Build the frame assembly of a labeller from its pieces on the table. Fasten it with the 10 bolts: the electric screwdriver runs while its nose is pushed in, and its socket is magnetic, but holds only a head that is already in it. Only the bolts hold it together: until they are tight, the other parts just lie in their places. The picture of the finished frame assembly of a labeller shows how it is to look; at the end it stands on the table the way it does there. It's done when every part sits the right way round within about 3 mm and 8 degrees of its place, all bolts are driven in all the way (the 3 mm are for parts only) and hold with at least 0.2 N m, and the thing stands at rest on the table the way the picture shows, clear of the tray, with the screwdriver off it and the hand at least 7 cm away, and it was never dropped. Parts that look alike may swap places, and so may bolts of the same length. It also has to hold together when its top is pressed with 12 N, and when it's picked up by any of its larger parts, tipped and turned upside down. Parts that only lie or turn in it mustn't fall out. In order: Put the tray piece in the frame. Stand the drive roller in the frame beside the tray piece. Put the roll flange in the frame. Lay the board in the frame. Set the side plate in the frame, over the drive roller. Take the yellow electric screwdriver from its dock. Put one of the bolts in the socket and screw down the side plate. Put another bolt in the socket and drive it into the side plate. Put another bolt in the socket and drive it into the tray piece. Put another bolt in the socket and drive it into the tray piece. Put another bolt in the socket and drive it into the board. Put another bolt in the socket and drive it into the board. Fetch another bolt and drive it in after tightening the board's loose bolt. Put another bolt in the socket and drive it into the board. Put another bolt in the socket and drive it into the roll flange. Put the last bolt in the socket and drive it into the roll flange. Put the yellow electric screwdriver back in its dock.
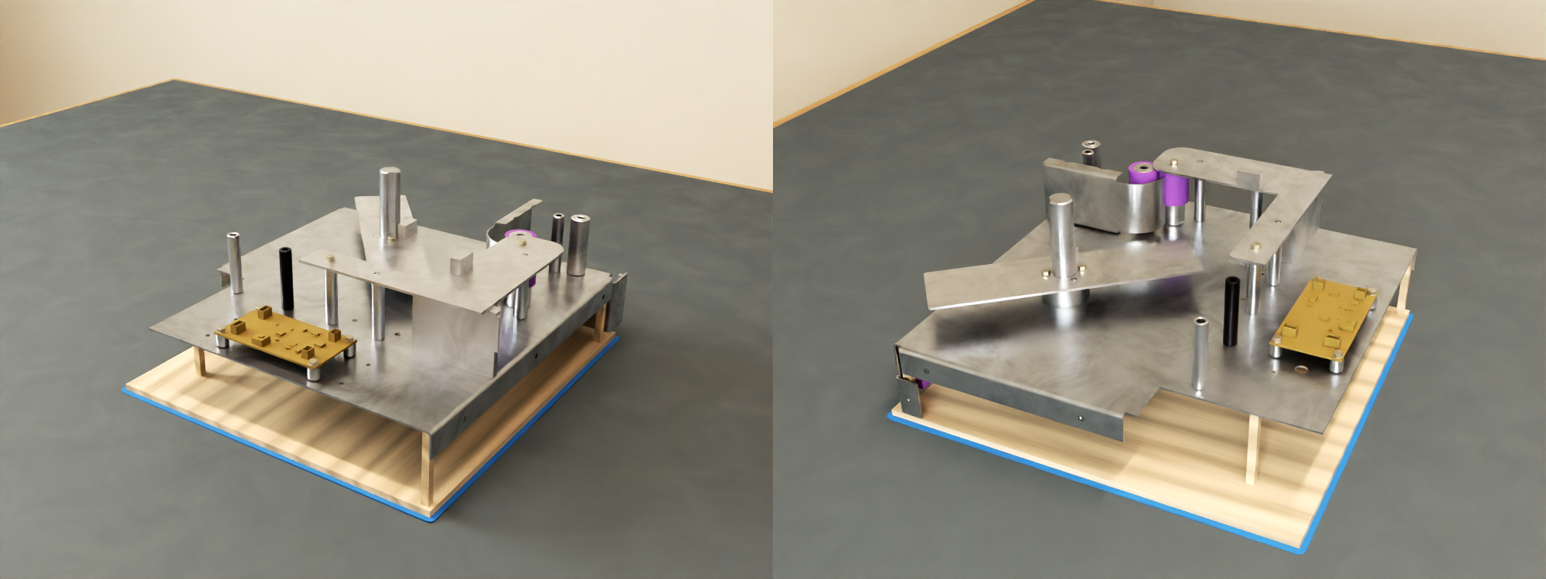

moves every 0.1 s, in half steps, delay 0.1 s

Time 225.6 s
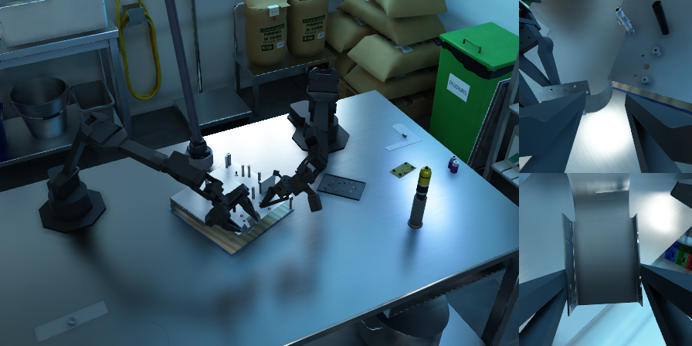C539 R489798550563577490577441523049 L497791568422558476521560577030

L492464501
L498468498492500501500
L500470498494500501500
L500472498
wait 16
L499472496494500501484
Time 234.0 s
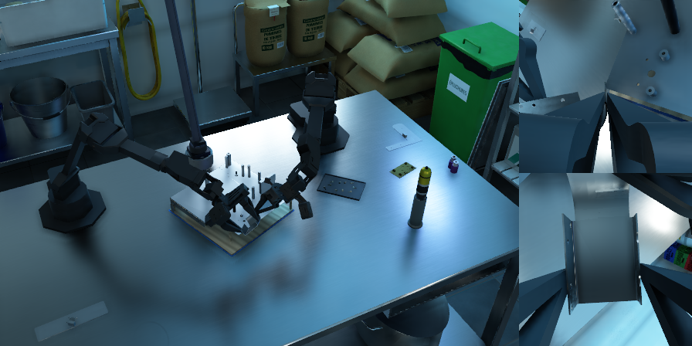C539 R489797550563577490577441524060 L492797567423558476521559578001

R502464498
hold
hold
hold
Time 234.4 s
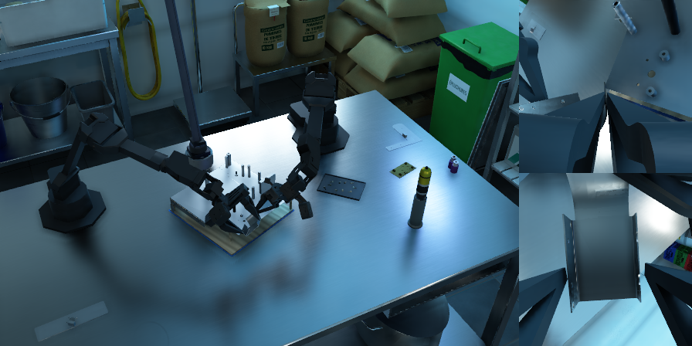C539 R489797550563577490577440524059 L492797567423558476521559578001

R498458500
R494450501
R488440500
R482430501
R478422500
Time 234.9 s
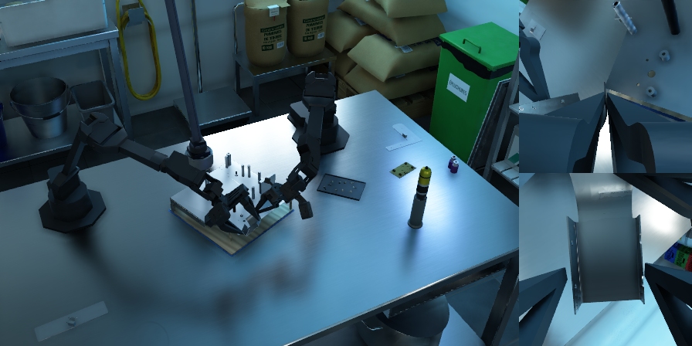C539 R488797551562577490577441524059 L492797567423558476521559578001

R473420496497500492507
R465420488497502494500
R459422476496502499500
R450428456496504503500
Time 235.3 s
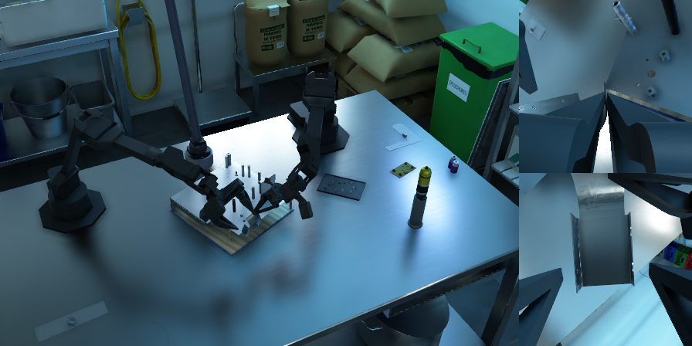C539 R484792550562578490577441523066 L492797567423558476521559578001

R440434435495506507500
R430454410498508511500
R421482392499510516500
R407502384502510522500
